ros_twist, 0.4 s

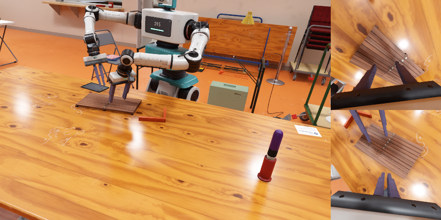R 466 -124 66, 5 40 -91, 82 -54 -19, 10. L 506 60 50, -6 -37 -93, 99 -17 0, 71. Base. Camera 1262 975 570, -71 -55 -44, -64 77 7

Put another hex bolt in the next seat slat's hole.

right_twist: {linear: {x: -0.029, y: -0.090, z: -0.005}, angular: {x: -0.59, y: 0.21, z: -0.28}}
right_gripper: {position: 0.010}
left_twist: {linear: {x: 0.000, y: 0.000, z: 0.000}, angular: {x: 0.00, y: 0.00, z: 0.00}}
left_gripper: {position: 0.071}
cmd_vel: {linear: {x: 0.000, y: 0.000}, angular: {z: 0.000}}
